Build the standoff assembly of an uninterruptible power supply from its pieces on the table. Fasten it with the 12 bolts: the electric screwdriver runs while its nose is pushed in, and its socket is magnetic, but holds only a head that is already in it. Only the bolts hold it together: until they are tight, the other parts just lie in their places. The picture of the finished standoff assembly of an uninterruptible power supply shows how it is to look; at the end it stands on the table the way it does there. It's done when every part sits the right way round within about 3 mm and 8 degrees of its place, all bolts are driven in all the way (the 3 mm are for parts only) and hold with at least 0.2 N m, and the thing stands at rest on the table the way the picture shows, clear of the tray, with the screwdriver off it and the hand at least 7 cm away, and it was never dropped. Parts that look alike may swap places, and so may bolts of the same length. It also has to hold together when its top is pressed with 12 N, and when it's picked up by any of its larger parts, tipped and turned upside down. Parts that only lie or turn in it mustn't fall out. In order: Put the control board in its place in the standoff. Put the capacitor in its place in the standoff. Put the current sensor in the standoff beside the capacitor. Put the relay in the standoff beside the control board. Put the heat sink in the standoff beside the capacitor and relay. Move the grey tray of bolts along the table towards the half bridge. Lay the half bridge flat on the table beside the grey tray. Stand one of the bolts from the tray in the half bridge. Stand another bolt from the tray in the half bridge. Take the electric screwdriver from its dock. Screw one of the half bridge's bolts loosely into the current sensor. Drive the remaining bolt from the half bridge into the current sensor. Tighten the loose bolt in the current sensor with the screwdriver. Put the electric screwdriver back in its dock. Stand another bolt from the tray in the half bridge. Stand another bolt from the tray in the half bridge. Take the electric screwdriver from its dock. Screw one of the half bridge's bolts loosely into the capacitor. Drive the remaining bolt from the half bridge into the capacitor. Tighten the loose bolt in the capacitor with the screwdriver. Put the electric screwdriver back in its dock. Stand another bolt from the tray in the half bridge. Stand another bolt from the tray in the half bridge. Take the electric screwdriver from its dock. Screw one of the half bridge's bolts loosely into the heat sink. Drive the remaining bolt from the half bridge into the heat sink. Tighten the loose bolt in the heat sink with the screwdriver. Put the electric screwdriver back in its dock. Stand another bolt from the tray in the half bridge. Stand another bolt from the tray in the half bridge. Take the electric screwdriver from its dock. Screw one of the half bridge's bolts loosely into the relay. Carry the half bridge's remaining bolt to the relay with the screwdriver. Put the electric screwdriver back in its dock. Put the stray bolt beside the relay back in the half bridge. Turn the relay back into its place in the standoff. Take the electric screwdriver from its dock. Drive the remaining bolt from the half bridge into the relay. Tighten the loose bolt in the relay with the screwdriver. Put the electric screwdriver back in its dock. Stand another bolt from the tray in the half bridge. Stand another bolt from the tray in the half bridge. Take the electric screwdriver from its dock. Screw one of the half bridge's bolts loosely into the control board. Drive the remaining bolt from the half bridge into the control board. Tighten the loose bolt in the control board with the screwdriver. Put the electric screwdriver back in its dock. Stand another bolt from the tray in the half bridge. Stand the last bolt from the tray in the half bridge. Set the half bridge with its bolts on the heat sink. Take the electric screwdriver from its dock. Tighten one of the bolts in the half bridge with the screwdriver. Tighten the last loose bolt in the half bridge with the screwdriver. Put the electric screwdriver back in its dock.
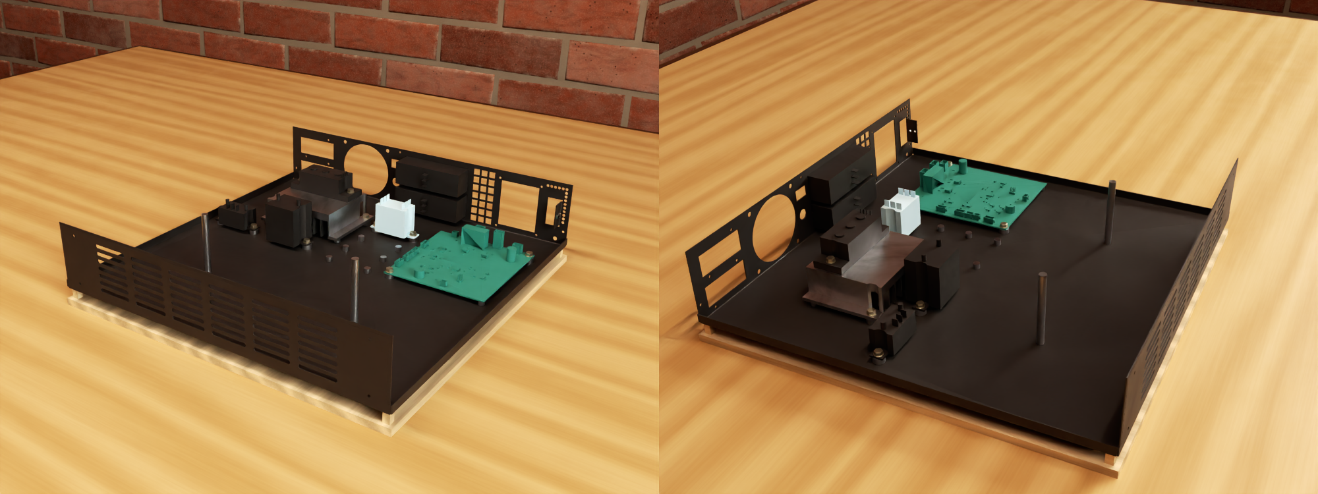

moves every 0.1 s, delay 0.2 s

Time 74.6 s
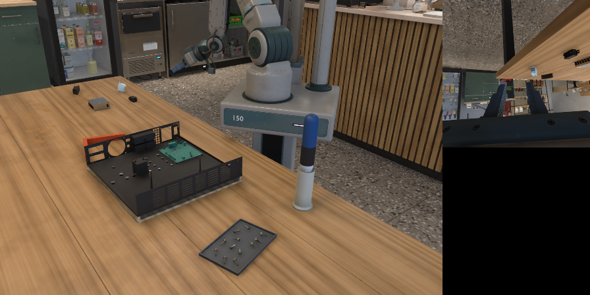C525 R456608668425556535457500410033e508493618

R485500485500496500500 B496501479
R484500486500495500500 B498500489
R485500485500495500500
R487500487500496500500
